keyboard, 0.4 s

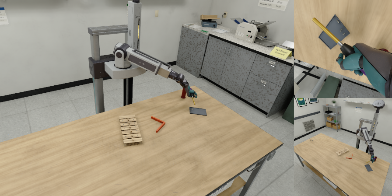R 523 943 1537, 99 16 -3, -16 98 -8, 0, tips 36 64 102, 19 31 73, 5 29 74, -8 26 68, -20 28 67. Base. Camera 1815, 4 55 84, 100 -6 0

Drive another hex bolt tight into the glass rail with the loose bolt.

> d11 f29 w13 i14 e11 l6
